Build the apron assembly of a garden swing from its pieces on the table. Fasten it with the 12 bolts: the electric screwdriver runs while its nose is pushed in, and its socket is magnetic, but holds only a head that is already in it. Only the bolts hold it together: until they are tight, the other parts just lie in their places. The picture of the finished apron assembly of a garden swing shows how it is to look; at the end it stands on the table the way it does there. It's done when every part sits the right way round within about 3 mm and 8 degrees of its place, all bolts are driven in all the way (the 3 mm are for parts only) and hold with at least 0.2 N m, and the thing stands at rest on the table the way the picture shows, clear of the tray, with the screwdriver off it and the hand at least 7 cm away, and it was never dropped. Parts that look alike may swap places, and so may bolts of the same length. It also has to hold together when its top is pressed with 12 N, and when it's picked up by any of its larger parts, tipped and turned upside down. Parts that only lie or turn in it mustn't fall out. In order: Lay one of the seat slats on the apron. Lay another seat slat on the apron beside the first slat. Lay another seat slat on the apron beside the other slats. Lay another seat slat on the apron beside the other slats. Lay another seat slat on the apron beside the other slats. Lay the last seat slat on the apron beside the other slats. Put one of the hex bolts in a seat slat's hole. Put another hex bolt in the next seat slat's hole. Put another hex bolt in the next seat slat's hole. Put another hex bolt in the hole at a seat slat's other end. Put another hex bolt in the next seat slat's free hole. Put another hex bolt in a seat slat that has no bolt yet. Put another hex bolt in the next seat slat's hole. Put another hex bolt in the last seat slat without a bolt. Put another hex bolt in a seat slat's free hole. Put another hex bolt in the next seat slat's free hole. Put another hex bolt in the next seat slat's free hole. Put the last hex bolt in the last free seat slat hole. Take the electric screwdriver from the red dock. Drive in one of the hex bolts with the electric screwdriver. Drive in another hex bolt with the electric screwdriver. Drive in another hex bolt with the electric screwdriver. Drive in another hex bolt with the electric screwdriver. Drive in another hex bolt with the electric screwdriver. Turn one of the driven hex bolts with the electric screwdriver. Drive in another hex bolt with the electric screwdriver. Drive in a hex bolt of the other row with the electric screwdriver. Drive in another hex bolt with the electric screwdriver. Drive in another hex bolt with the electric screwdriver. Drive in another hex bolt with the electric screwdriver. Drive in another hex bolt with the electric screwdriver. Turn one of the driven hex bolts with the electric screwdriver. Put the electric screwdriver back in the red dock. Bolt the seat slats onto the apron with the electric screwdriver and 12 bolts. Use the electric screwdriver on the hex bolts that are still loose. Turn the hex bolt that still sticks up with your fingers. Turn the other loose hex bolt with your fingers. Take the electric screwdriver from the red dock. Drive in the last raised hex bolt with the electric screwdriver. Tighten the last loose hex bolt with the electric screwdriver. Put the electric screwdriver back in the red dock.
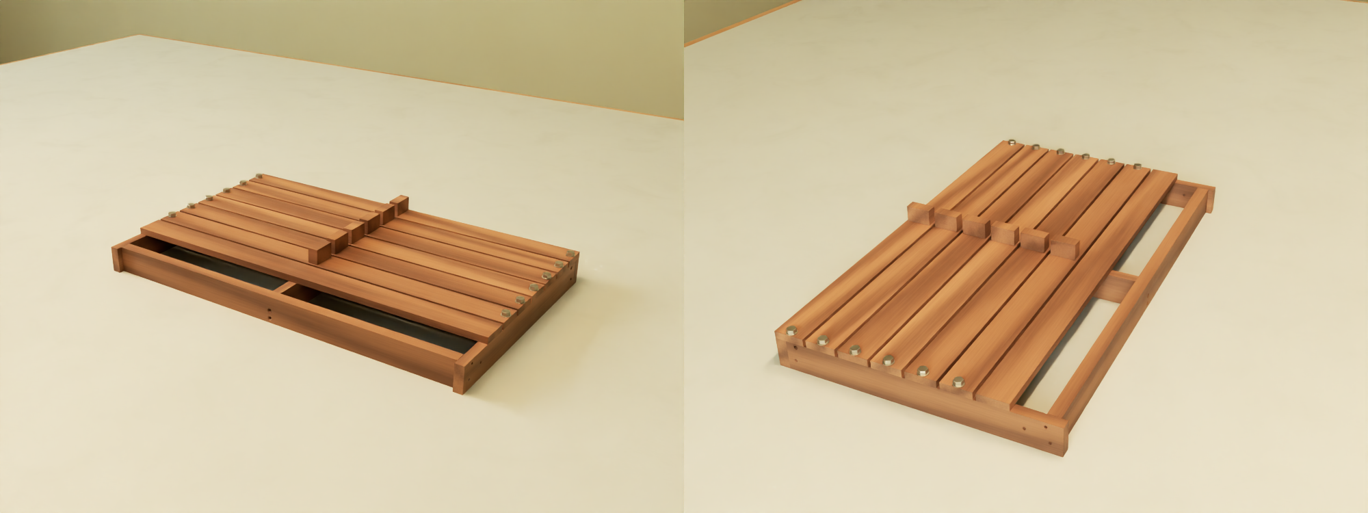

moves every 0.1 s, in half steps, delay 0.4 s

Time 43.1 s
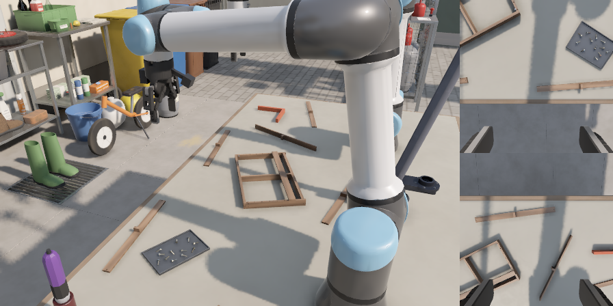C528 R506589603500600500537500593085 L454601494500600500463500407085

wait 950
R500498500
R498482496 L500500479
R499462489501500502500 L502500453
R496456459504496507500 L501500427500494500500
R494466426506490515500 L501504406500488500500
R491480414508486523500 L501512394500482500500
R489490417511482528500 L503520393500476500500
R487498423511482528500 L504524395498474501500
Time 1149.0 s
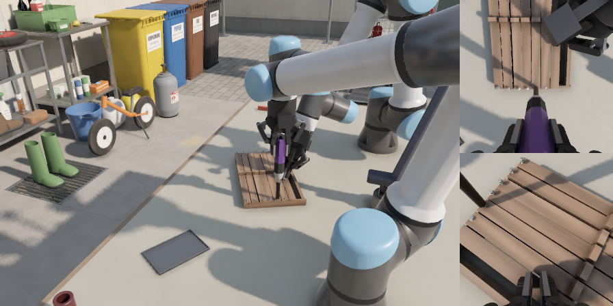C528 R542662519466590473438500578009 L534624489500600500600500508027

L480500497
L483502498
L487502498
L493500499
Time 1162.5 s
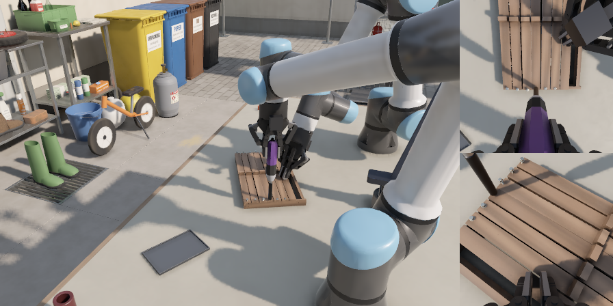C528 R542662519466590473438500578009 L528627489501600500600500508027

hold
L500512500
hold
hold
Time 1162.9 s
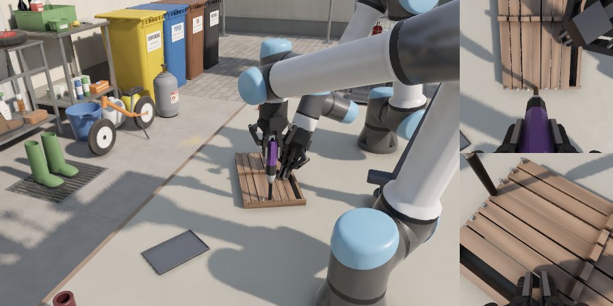C528 R542662519466590473438500578009 L528627489501600500600500508027

hold
hold
hold
hold
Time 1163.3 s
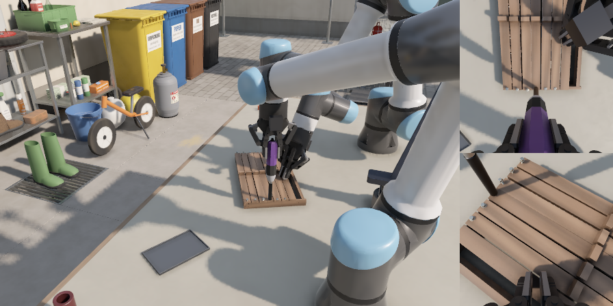C528 R542662519466590473438500578009 L528627489501600500600499508027

hold
hold
hold
hold
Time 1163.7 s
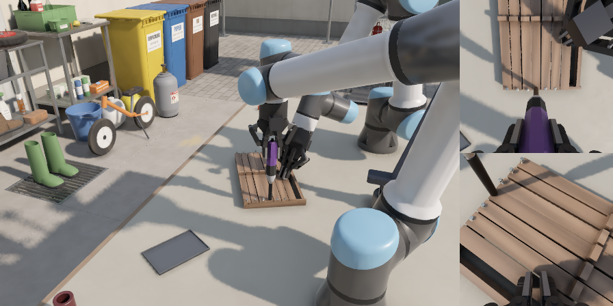C528 R542662519466590473438500578009 L528627489501600500600499508027

L500510500
hold
hold
hold
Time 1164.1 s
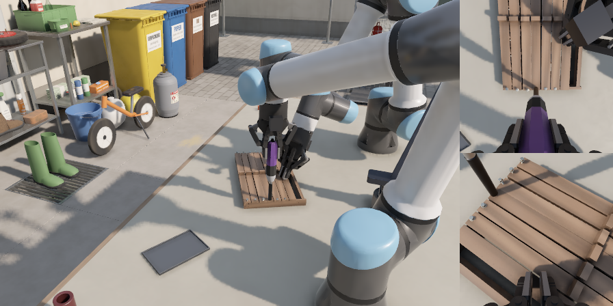C528 R542662519466590473438500578009 L528628489501600500600500508027

hold
hold
hold
hold
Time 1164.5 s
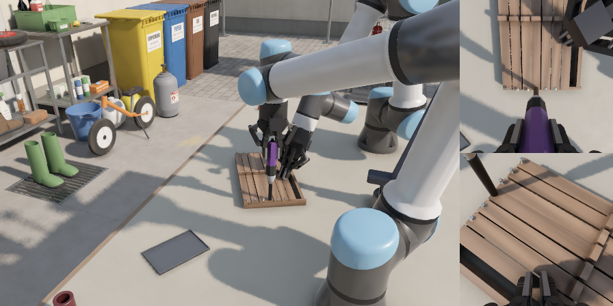C528 R542662519466590473438500578009 L528628489501600500600499508027

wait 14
L502512499
hold
hold
L500510500
hold
L500512500
hold
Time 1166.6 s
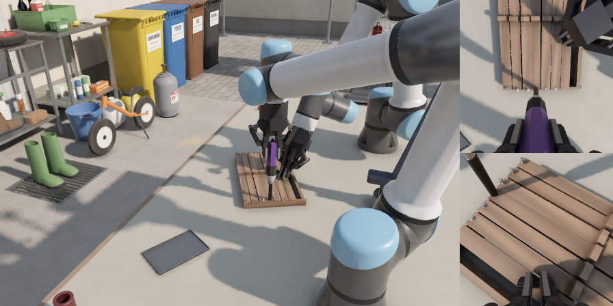C528 R542662519466590473438500578009 L528628489500600500600500508027

hold
hold
hold
hold
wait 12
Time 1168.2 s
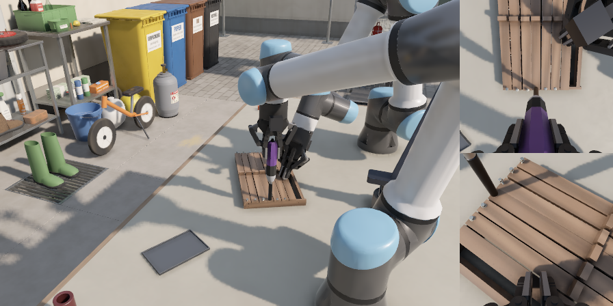C528 R542662519466590473438500578009 L528628489500600500600500508027

hold
hold
hold
hold
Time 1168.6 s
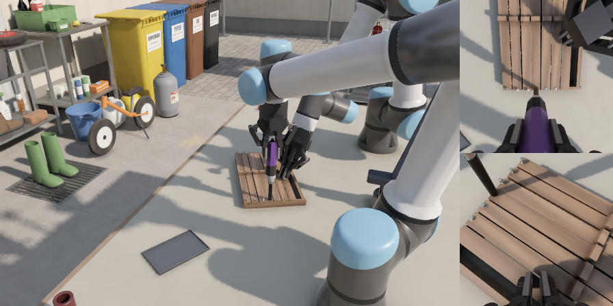C528 R542662519466590473438500578009 L528628489500600500600500508027

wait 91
L500510500
L500500500
L500488500
L502480499
L500478500
L497480499
L496486500
L490492499
L485498497
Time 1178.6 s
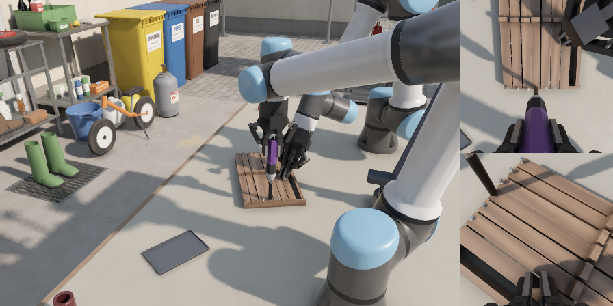C528 R542662519466590473438500578009 L528625488500600500600500508027

L482500496
L482502496
L485502497
hold
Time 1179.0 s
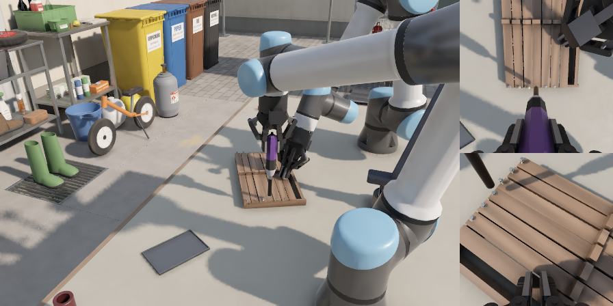C528 R542662519466590473438500578009 L527623488500600500600500508027

hold
hold
hold
hold
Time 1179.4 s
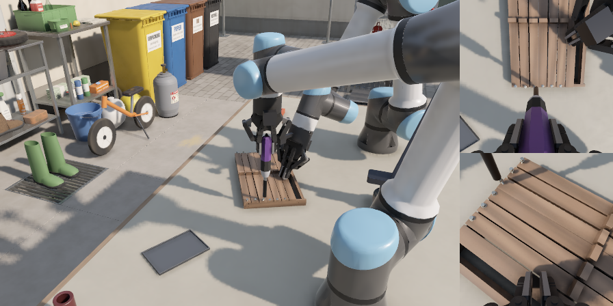C528 R542662519466590473438500578009 L523623487501600500600499508027

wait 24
L497502499
L497504499
L497504499
hold
hold
hold
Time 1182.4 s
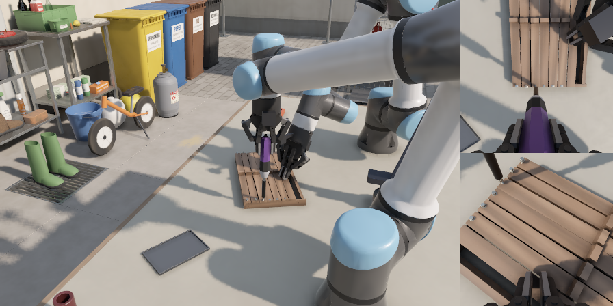C528 R542662519466590473438500578009 L523624487500600500600500508027

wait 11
L503500501
L503502501
L503504501
L500506500
L500506500
hold
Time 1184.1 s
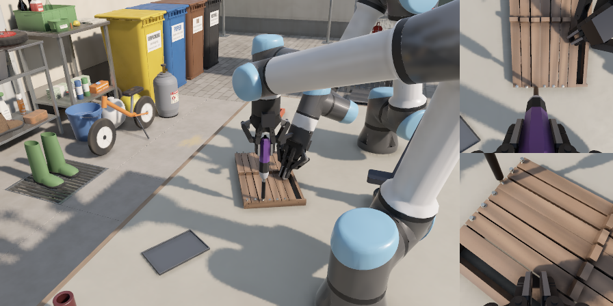C528 R542662519466590473438500578009 L523624487500600500600500508027

L500502500
hold
L498502501
L496504502
